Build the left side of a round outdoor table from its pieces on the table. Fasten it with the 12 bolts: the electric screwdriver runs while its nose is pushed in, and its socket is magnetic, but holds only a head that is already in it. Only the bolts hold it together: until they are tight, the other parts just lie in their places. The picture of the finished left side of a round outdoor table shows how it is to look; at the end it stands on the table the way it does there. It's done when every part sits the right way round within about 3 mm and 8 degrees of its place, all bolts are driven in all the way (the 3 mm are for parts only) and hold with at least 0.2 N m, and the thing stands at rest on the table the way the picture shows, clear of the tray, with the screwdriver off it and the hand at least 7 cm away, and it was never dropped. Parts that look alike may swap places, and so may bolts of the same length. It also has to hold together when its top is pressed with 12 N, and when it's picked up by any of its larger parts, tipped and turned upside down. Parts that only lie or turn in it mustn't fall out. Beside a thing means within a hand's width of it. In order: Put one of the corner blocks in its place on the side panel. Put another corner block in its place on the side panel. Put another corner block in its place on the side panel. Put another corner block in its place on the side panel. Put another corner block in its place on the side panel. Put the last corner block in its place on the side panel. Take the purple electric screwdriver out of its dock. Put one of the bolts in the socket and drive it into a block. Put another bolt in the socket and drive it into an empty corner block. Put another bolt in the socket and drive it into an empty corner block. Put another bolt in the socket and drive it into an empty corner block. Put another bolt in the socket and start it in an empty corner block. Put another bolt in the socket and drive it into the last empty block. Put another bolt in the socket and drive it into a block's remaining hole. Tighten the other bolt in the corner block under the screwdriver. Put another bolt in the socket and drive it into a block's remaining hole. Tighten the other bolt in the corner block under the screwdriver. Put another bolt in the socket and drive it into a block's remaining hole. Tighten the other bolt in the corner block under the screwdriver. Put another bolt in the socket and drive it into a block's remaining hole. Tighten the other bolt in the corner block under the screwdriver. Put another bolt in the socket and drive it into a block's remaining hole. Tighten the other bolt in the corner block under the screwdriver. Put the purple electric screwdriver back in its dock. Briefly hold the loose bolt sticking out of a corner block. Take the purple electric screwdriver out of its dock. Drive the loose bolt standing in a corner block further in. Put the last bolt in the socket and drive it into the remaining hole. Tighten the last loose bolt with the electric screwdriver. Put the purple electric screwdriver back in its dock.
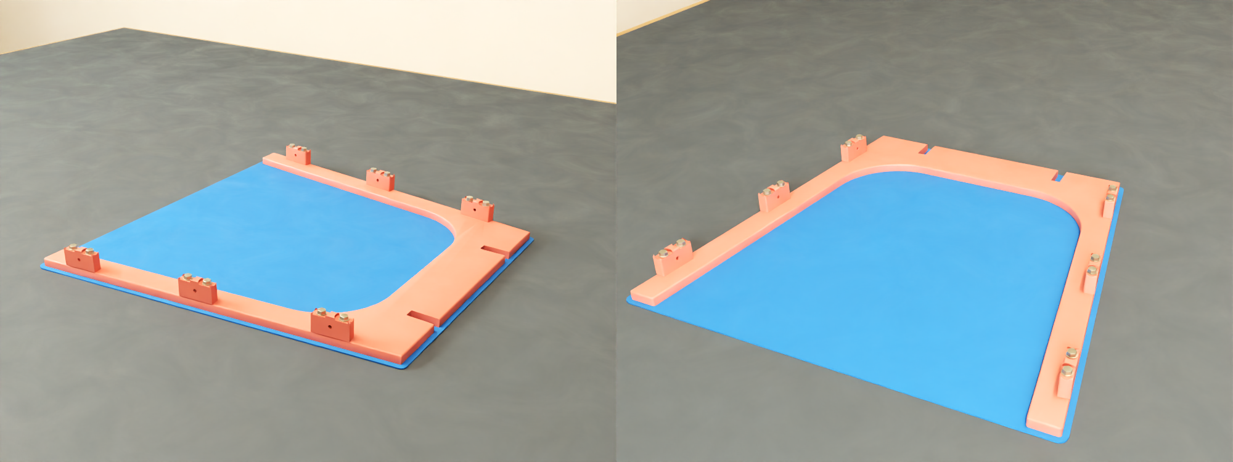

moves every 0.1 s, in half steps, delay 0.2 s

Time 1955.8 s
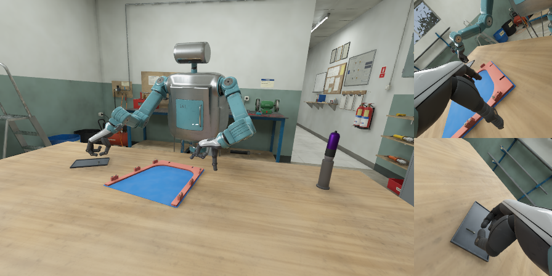C513 R374580459501600492404499473000t518537606i519558608m507543574e395546543 L499572435478596515588526461066t516509624i515400625m507457574e549541481

L498514501
Li500506499
Lt500497498i500511500
Lt500491499i500512500
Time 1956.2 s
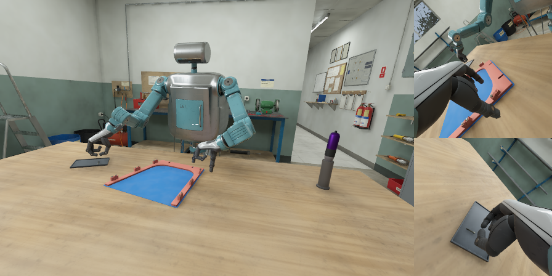C513 R374580459501600492404499473000t518537606i519558608m507543574e395546543 L498575435478596515588526461047t516496625i515410625m507457574e549542482

Lt500488500i500512500
Lt500488500i500512500
Lt500489500i500512500
Lt499491500i500512500
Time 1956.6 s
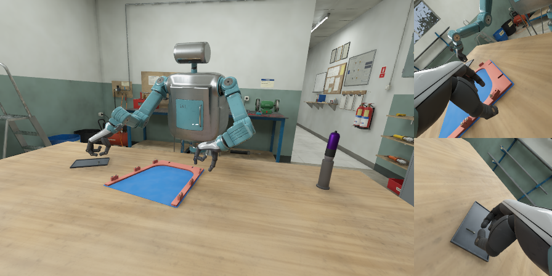C513 R374580459501600492404499473000t518537606i519558608m507543574e395546543 L498575435478596515588526461031t516487624i515425625m507457574e549542482

Lt500491500i500505500
Lt500491500i500505500
Lt500496500i500502500
Lt500494498i501511497m500500499
